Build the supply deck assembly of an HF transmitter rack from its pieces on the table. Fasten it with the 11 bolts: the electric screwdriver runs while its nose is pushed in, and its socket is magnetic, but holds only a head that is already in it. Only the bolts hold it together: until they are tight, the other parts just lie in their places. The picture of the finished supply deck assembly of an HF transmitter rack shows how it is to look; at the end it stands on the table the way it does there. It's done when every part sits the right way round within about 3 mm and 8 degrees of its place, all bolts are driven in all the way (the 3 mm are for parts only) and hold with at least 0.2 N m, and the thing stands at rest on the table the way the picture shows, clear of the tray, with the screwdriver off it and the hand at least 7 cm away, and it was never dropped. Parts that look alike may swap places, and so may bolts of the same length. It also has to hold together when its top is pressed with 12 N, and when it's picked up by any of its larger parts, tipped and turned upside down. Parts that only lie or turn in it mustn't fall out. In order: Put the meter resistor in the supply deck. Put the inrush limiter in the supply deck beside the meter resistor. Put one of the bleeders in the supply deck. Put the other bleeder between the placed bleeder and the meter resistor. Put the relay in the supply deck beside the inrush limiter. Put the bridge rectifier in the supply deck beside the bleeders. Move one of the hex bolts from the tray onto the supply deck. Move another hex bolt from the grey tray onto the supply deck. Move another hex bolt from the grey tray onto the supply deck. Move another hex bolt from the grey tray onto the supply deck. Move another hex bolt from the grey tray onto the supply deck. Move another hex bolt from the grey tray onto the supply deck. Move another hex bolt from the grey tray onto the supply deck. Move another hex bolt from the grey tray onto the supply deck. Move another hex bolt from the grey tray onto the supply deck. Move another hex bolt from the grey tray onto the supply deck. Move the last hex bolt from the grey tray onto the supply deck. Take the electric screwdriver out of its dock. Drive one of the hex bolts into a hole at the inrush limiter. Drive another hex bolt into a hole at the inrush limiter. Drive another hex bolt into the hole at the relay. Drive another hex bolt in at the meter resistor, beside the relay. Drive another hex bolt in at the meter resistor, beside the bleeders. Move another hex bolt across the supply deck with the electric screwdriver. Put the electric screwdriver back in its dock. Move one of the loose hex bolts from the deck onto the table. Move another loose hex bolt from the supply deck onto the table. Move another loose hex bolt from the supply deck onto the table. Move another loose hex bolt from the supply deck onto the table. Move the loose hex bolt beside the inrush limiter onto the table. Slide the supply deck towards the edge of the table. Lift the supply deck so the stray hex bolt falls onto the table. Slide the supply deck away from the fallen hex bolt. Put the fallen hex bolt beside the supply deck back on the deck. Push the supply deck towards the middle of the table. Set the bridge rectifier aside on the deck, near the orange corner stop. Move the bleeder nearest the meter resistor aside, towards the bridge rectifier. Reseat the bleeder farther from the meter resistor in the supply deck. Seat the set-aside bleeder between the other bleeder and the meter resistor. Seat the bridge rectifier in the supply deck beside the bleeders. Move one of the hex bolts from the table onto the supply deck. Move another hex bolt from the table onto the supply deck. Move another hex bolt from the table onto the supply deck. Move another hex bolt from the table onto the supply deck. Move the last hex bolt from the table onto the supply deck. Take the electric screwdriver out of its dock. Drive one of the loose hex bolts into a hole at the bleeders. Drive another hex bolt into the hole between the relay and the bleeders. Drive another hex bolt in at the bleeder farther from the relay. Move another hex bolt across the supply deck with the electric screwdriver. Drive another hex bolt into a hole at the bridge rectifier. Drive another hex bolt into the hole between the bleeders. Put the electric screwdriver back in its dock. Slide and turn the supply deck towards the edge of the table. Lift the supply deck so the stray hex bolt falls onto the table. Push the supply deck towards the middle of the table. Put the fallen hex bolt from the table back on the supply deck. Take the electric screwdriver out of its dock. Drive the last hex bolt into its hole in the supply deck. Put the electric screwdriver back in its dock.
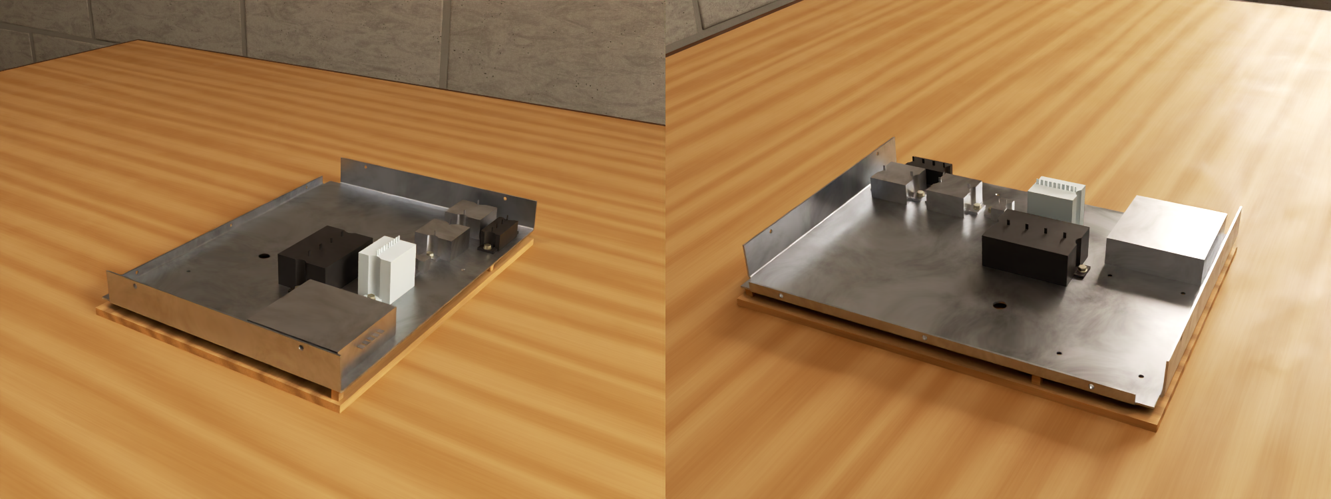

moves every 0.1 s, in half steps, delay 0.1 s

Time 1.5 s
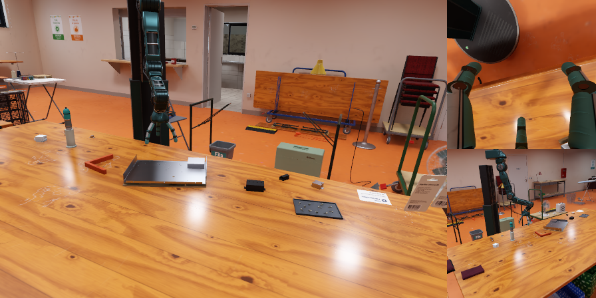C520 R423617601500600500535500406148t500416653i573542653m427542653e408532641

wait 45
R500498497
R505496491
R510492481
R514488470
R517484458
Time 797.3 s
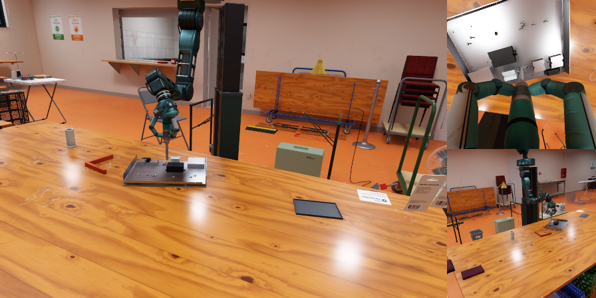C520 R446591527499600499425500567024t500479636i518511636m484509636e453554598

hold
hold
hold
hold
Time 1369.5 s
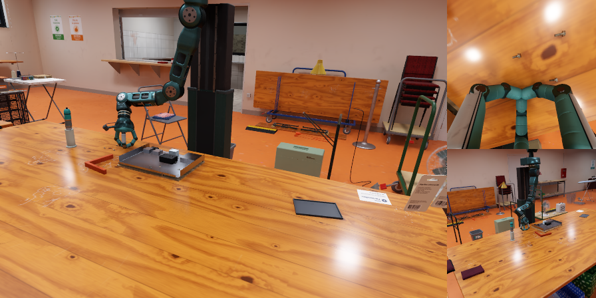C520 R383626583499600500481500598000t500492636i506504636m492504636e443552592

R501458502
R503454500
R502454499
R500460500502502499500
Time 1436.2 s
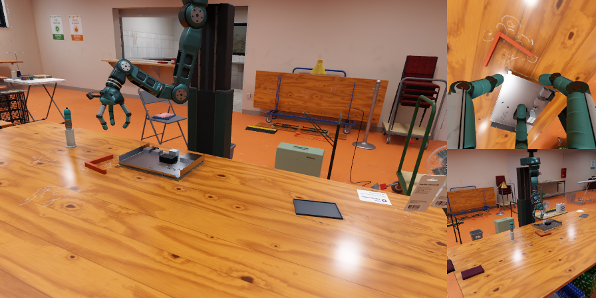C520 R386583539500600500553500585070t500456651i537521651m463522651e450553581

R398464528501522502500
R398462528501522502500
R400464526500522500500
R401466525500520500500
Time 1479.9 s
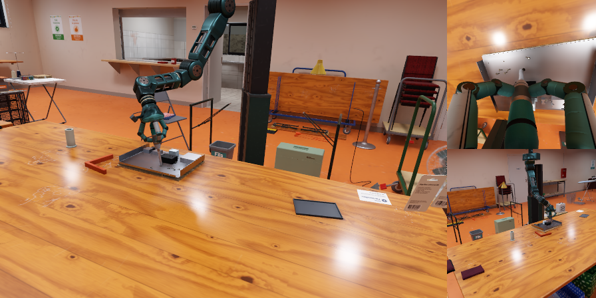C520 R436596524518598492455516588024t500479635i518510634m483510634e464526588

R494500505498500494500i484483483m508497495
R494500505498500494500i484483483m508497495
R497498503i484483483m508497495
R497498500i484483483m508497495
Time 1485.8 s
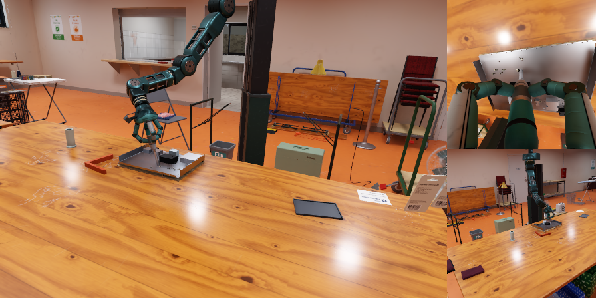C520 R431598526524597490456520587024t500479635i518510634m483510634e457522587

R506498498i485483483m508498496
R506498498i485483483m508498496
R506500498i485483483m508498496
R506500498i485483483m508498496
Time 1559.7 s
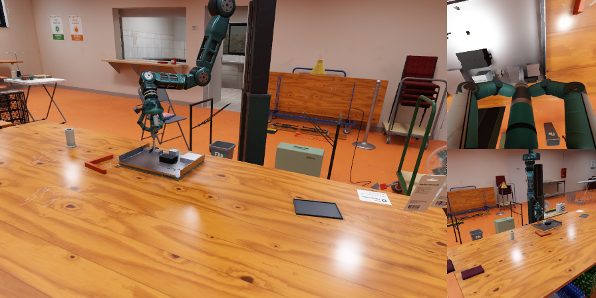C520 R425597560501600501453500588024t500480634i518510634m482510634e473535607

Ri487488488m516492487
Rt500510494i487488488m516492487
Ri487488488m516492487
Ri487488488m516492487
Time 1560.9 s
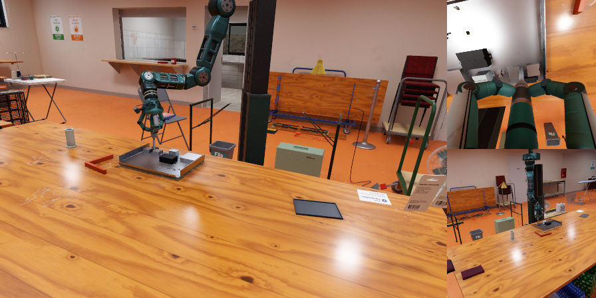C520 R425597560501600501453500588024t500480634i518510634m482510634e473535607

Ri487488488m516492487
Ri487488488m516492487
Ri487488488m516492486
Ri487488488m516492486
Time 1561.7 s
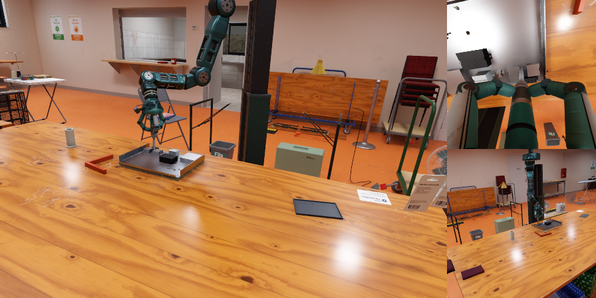C520 R425597560501600501453500588024t500480634i518510634m482510634e473535607

Ri487488488m517492486
Ri487488488m517492486
Ri487488488m517492486
Ri487488488m517492486
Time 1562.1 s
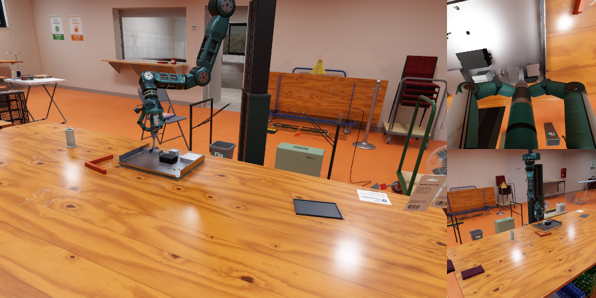C520 R425597560501600501453500588024t500480634i518510634m482510634e473535607

Ri487488488m517492486
Ri487488488m517492486
Ri487489488m517492486
Ri487489489m517492486
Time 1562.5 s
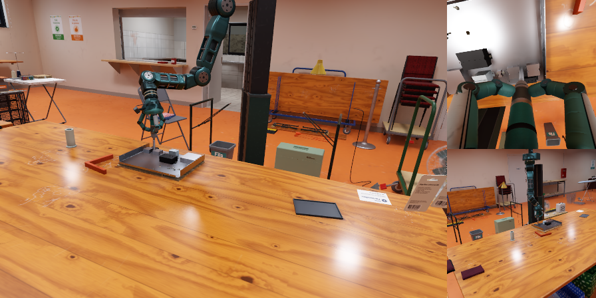C520 R425597560501600501453500588024t500480634i518510634m482510634e473535607

Ri487489489m517492486
Ri487489489m517492486
Rt500510495i487489489m517492486
Ri487489489m517492486
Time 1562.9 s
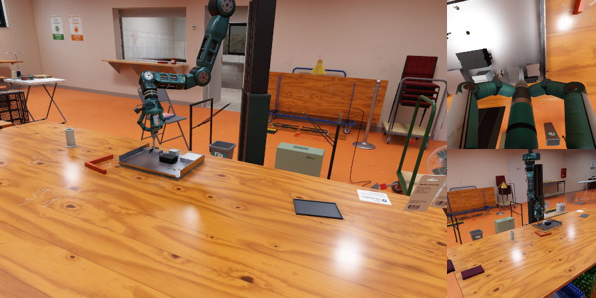C520 R425597560501600501453500588024t500480634i518510634m482510634e473535607

Ri487489489m517492486
Ri487489489m517492486
Ri487489489m517492486
Ri487489489m517492486
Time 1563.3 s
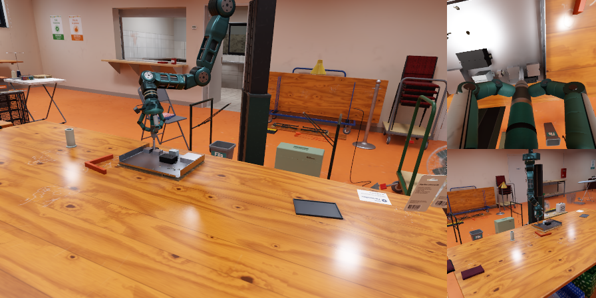C520 R425597560501600501453500588024t500480634i518510634m482510634e473535607

Ri487489489m517492486
Ri487489489m517492486
Ri487489489m517492486
Ri487489489m517492486
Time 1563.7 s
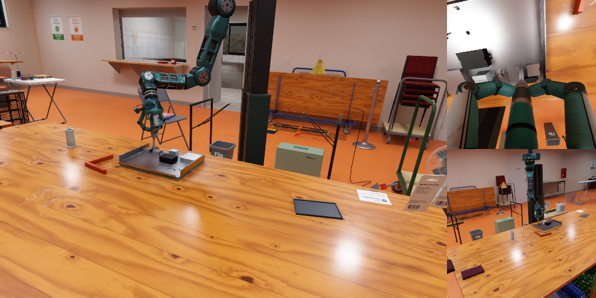C520 R425597560501600501453500588024t500480634i518510634m482510634e473535607

Ri487489489m517492486
Ri487489489m517492486
Ri487489489m517492486
Ri487489489m517492486
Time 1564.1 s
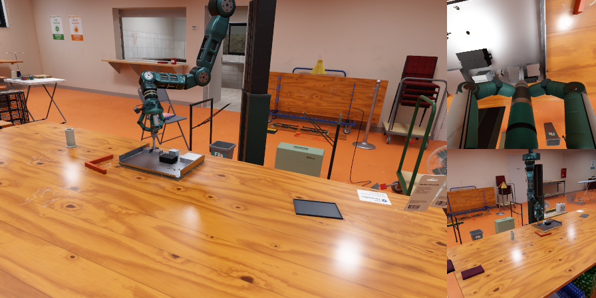C520 R425597560501600501453500588024t500480634i518510634m482510634e473535607

Ri487489489m517492485
Ri487489489m517492485
Ri487489489m517492485
R501498502500500500500i487489489m517492485
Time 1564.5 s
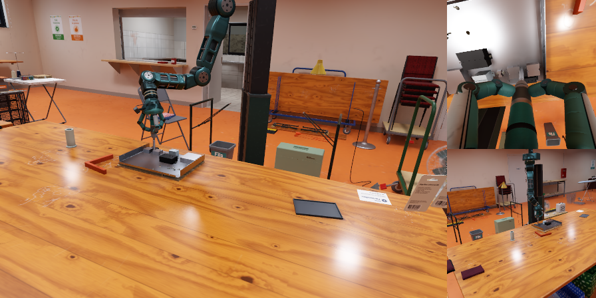C520 R425597560501600501453500588024t500480634i518510634m482510634e473535607

Ri487489489m517492485
R502500499498500501500i487489489m518492485
Ri487489489m518492485
R503502497i487489489m518492485
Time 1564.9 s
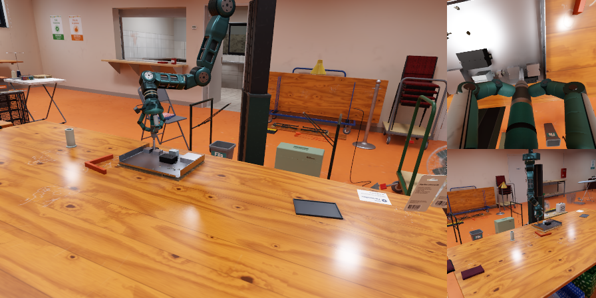C520 R425597560501600500453500588024t500480634i518510634m482510634e474535607

Ri486489489m518492485
R502506499500500500500i486489489m518492485
R500510500i486489489m518492485
R500512500i486489489m518492486
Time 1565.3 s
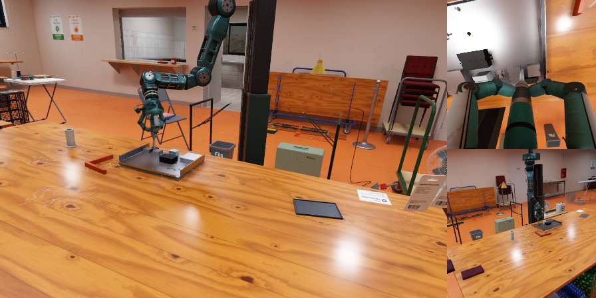C520 R425597560500600500453500588024t500480635i518510634m482510633e474535607

R500510500i486490489m518492486
R500510500i487490489m518492485
Ri487490490m517492487
Rt500511493i486489489m516493488
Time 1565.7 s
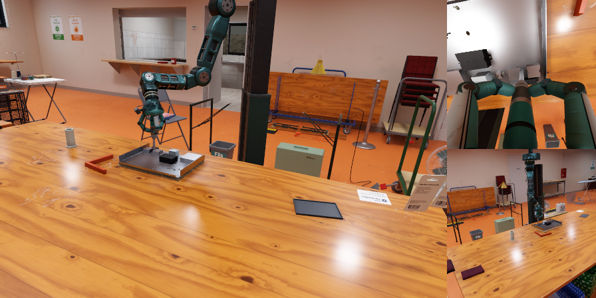C520 R425598560500600500452500588024t500479636i518510634m483510632e474535607

Ri486489489m516493488
R500504500i486489489m515493489
R500500500i486489489m515493489
R500496500i486489489m515493489
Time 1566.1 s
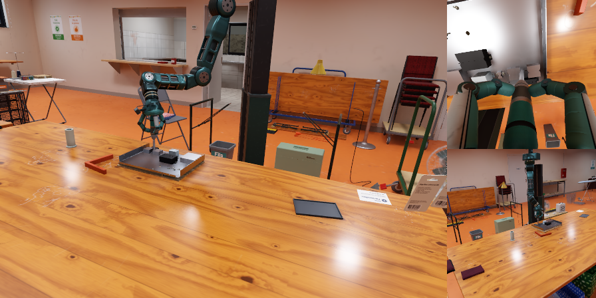C520 R425598560500600500453500588024t500479636i518510634m484510632e474535607

R499496498i486489489m515493489
R499498498t500511492i486489489m515493489
Ri486489489m515493489
Ri486489489m515493489
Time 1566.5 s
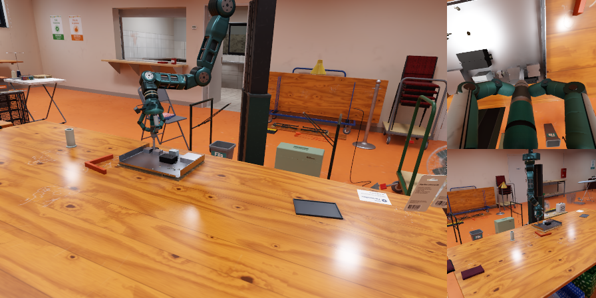C520 R425597560501600500453500588024t500479636i518510634m484509632e474535607

Ri486489488m515493489
Ri486489488m515493489
Ri486489488m515494489
Ri486489488m515494489
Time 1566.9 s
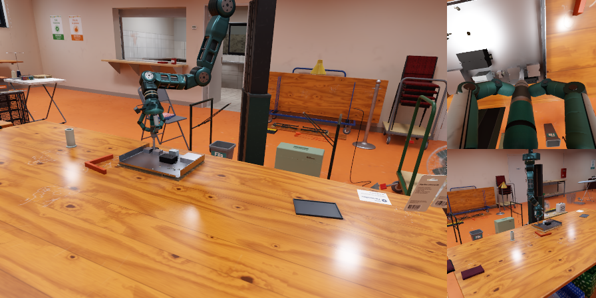C520 R425597560501600500453500588024t500479636i518510634m484509632e474535607

Ri486489488m515494489
Ri486489488m515494489
Ri486489488m515494489
Rt500512491i486489488m515494490
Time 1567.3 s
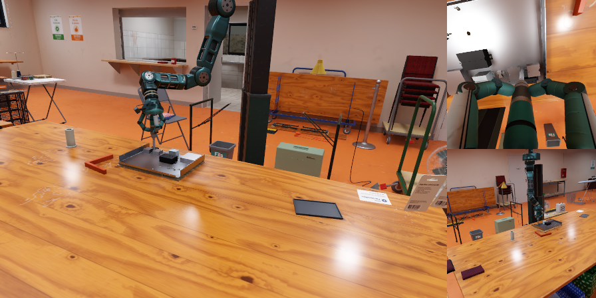C520 R425597560501600500453500588024t500479636i518510634m484509632e474535607

Ri486489488m514494490
Ri486489488m514494490
Ri486489488m514494490
Ri486489488m514494490
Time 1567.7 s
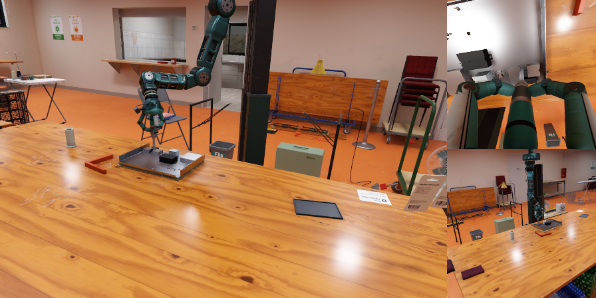C520 R425597560501600500453500588024t500479636i518510634m484509632e474535607

Ri486489488m514494490
Ri486489488m514494491
Ri486488488m514494491
Ri486488488m514494491
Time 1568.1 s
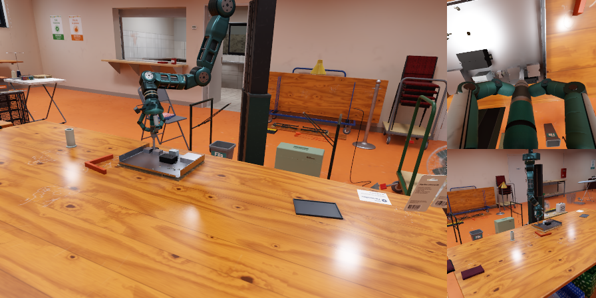C520 R425597560501600500453500588024t500479636i518510634m484509632e474535607

Ri486488488m514494491
Ri486488488m514494491
Ri486488488m514494491
Ri486488487m514494491
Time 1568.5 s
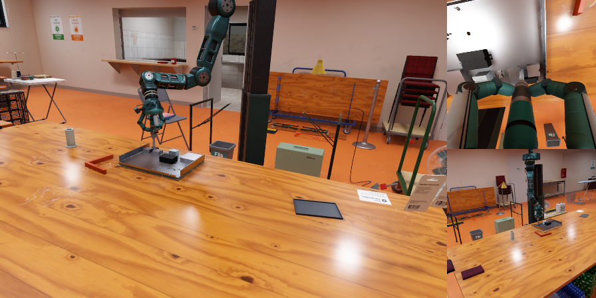C520 R425597560501600500453500588024t500479636i518510634m484509633e474535607

Rt500512490i486488487m514494491
Ri486488488m514494492
Ri486488488m513494492
Ri486488488m513494492
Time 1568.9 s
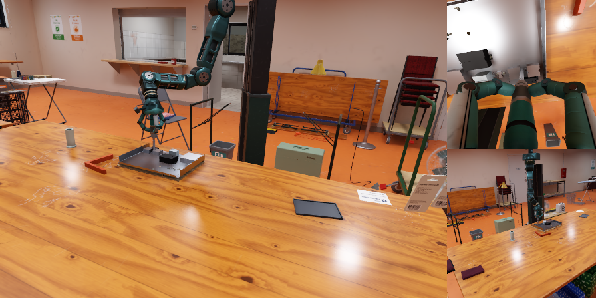C520 R425597560501600500453500588024t500479636i518510634m484509633e474535607

Ri486488488m513494492
Ri486488487m513494492
Ri486488487m513494492
Ri486488487m513494492
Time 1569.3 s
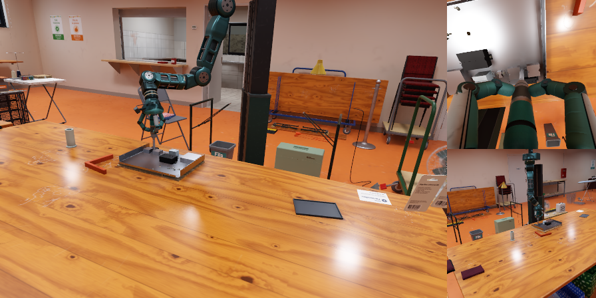C520 R425597560501600500453500588024t500479636i518510634m484509633e474535607

Ri486488487m513494492
Ri486488487m513495492
Ri486488487m513495492
Ri486488488m513495493
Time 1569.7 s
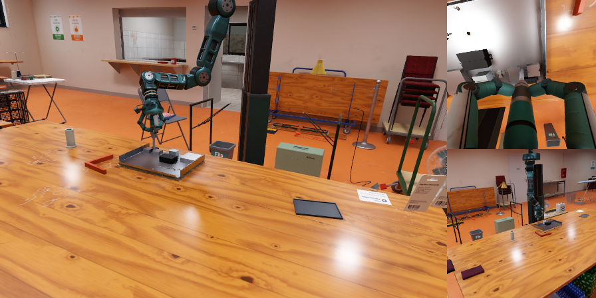C520 R425597560501600500453500588024t500479636i518510634m484509633e474535607

Rt500513490i486488487m513495493
R502498499i486488487m513495493
R502496499i486488487m513495493
R502490499i486488487m513495493
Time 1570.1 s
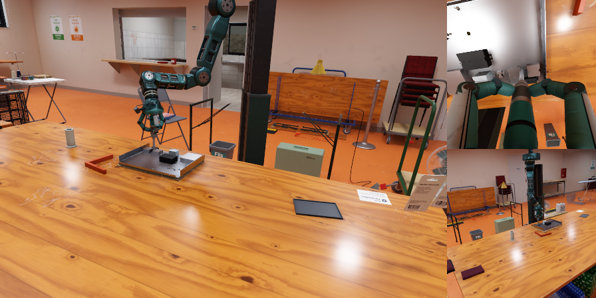C520 R425597560501600500453500588024t500479636i518510634m484509633e474535607

R500480500i486488487m512495493
R500470497i486488487m512495493
R505466493t500513489i486488487m512495493
R513464481i486488487m512495493
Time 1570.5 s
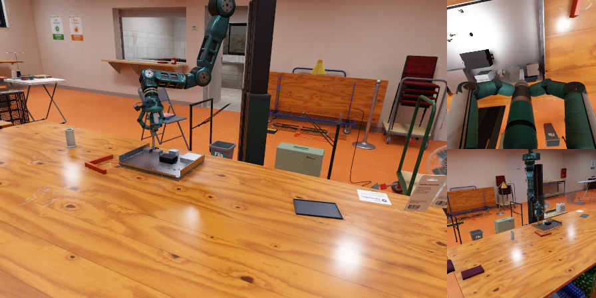C520 R425593560500600500453500588024t500479636i518511634m484509633e474535607

R522468466i486488487m512495493
R532474448i486488487m512495493
R542484429i486488487m512495493
R552492418i486488487m512495493
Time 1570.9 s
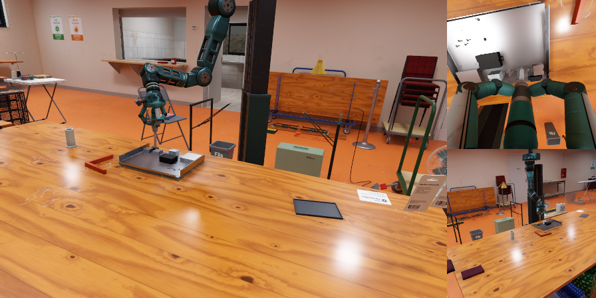C520 R429587553500600500453500588024t500479635i518510634m484509633e475535605

R559500415i486487487m512495493
R562502415i486487486m512495493
R560504416i486487486m512495493
R555502423i486487487m512495494
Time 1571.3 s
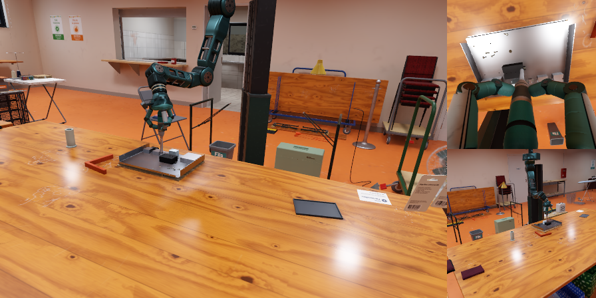C520 R441587535500600501453499588024t500479635i518510634m484509633e477534599

R546500433i486487487m512495494
R535498448i486487487m512495494
R523496465i486487487m512495494
R513496481i486487487m512495494
